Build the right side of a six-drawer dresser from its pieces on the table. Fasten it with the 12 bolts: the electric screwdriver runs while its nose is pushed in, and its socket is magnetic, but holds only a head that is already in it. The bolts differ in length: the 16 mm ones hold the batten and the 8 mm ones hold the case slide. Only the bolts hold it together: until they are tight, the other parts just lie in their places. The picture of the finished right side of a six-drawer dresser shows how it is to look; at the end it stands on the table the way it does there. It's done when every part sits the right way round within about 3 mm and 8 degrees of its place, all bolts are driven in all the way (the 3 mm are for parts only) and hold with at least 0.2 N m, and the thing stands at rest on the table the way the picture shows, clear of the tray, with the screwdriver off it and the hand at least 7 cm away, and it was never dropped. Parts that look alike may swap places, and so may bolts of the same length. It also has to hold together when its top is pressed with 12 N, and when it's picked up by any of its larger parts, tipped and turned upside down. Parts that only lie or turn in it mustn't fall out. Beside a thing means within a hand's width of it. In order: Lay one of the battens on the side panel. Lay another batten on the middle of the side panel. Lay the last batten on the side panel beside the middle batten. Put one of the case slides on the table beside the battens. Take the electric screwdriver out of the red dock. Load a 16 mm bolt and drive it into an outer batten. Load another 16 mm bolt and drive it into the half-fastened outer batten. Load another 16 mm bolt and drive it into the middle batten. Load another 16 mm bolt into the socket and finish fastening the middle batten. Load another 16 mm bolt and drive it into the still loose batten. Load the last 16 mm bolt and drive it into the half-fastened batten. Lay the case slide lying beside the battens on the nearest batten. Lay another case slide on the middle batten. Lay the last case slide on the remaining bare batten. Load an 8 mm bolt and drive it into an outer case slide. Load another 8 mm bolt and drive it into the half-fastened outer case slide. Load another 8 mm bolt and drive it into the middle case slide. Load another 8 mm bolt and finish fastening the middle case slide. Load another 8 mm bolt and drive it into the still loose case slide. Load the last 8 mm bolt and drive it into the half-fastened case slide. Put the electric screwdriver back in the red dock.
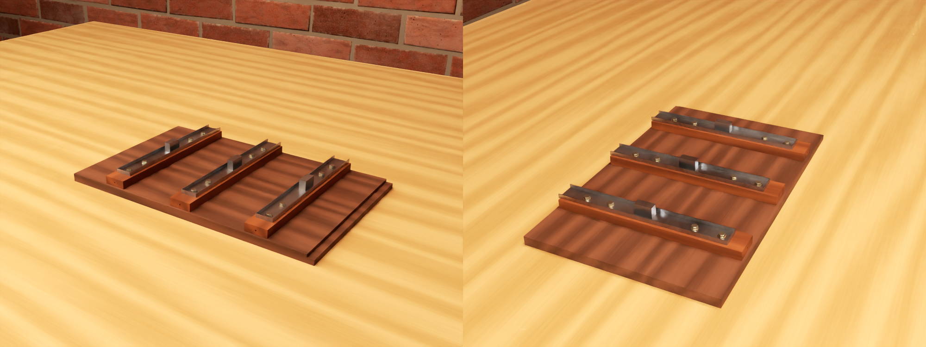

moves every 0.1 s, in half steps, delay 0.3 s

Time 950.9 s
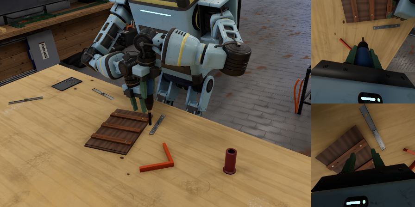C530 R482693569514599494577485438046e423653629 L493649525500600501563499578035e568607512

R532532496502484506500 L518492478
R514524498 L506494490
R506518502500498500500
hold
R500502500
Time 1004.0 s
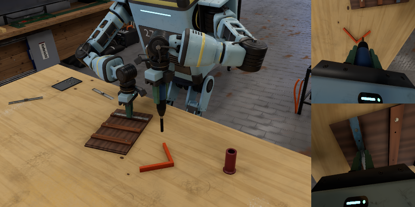C530 R467703577500600500466500406011e414648634 L503647512500600500563500578035e579605513

R502504496
R502504494
hold
R502504498
R500504502
hold
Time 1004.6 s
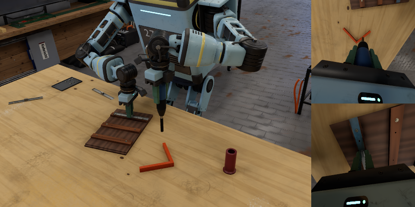C530 R467703576500600500466500406012e415648633 L503647512500600500563500578035e579605513

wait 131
R500504502500500500504
R500500502
R500496502
R500482502
R500464502
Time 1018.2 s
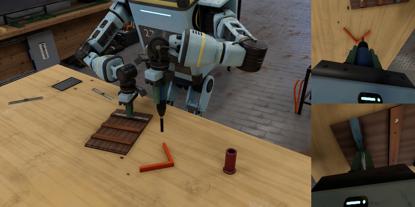C530 R467703576500600500466500406015e414648633 L503647512500600500563500578035e579605513

R494452504500502500500
R484450506500504502500
R464462513502506500500
R444476521502510500530
R430492533500514500500
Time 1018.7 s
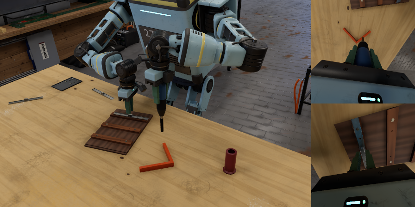C530 R466695577500600499465499406016e412645633 L503647512500600500563500578035e579605513

R421504543500516500500
R423512555500516500500
R429512561500514500500
R437512567500514500500
R449512573500514500500
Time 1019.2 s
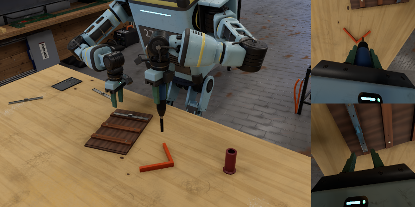C530 R449691586500600500454500411046e400641649 L503647512500600500563500578035e579605513

R455510579500516500500
R457508585502516500500
R465508589502514500500
R471510592500512500500
R477510592500512500500
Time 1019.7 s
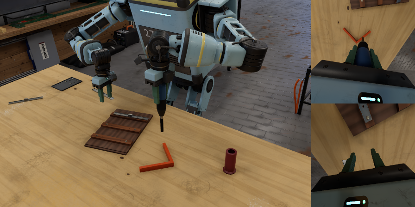C530 R434694606500600500442500419046e393637675 L503647512500600500563500578035e579605513

R481508594500512500500
R485508586502512500500
R489512574502510500500
R493520556500506500500
R497526538500504500500
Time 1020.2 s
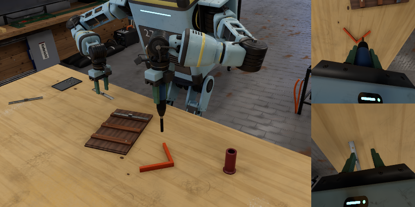C530 R428696629500600500434500425046e392628696 L503647512500600500563500578035e579605513

R500524518
R500518506
R500510500
R500504500
hold
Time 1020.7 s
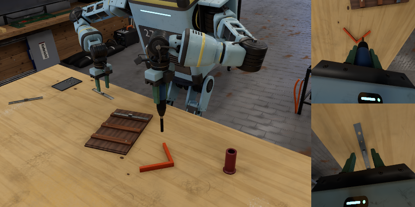C530 R426702642500600500429500429046e394622708 L503647512500600500563500578035e579605513

hold
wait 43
R500500500500500500467
R498502500
R496506502
R494508504
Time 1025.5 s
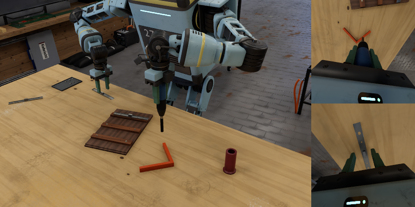C530 R426703642500600500429500429046e394623708 L503647512500600500563500578035e579605513

R494506504
R496506504
R496506504498498500500
R496508504
R496508504
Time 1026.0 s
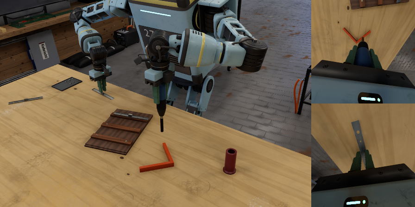C530 R425704643500600500429500429013e394622708 L503647512500600500563500578035e579605513

R498506502
R500506502
R502508500
hold
R500504500
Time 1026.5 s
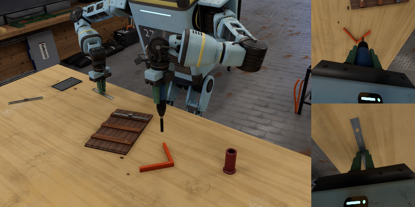C530 R424706644500600499430499428013e395622709 L503647512500600500563500578035e579605513

R500504500
R500504500
R500504500
R500500500
hold
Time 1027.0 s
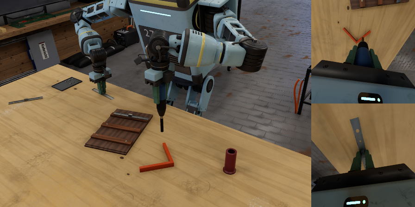C530 R425708644500600499430499428013e395623709 L503647512500600500563500578035e579605513

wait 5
R498498502
R500496502500500500487
R500496500
hold
hold
hold
hold
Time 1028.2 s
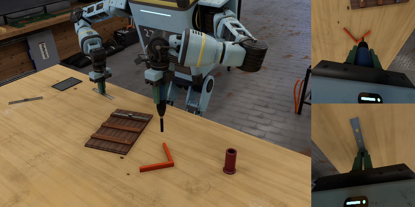C530 R424707644500600499430499428007e395623709 L503647512500600500563500578035e579605513

hold
R500494500
R500486500
R500478500
R498472502
R498478502
R500490500
R500498500
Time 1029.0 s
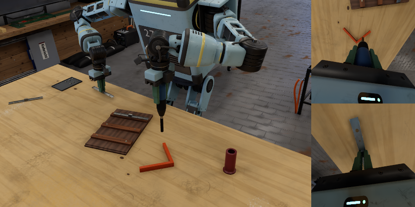C530 R424703644500600499430499428007e395620710 L503647512500600500563500578035e579605513

hold
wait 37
R500498500
R502490498
R504484490
R512478478500496500500
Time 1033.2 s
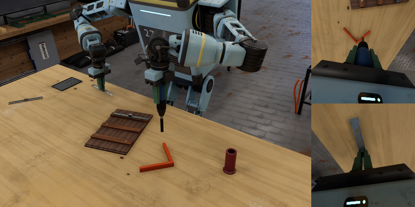C530 R424701644500600500430500428007e394620710 L503647512500600500563500578035e579605513

R523478462500494500500
R531484444502492500500
R535490429502490500500
R535494423500488500500
R537496423498488500500
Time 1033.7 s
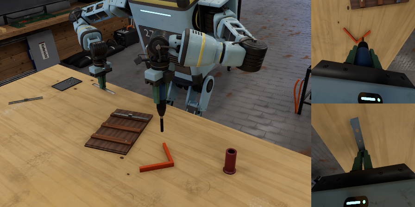C530 R428697638500600500432499426007e394622706 L503647512500600500563500578035e579605513

R539496421500490500500
R539498421500490500500e511536402
R539498423500488500500
R539498425498488500500
R539498425498488500500
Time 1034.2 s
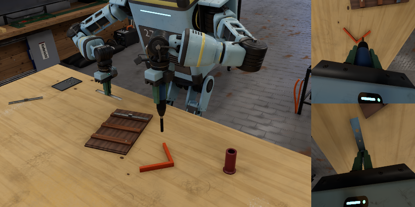C530 R438695614500600500441500419007e394639677 L503647512500600500563500578035e579605513

R539498423500488500500
R539498423500488500500
R541496421500490500500
R541494419498490500500
R539494419498488500500
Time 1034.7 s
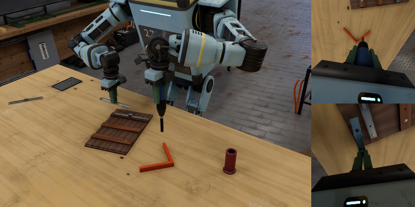C530 R449695593500600500451500413007e401645653 L503647512500600500563500578035e579605513

R539496421500488500500
R539496423500488500500
R539500429498490500500
R535504437498492500500
R527508452498492500500
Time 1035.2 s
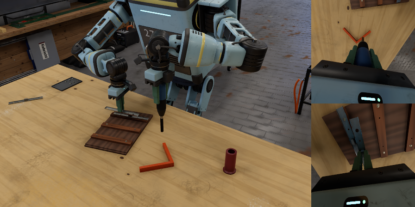C530 R458694572500600501459501409007e410645635 L503647512500600500563500578035e579605513

R516510468
R508514484
R502512494500500500500
hold
hold
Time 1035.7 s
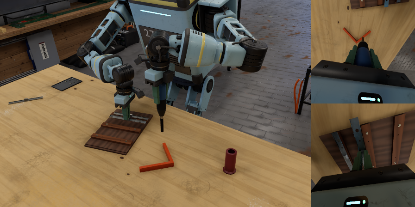C530 R465696559500600500465500406007e420643622 L503647512500600500563500578035e579605513

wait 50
R496502498
R492504496
R486506494500498498500
R482508492
R480512490
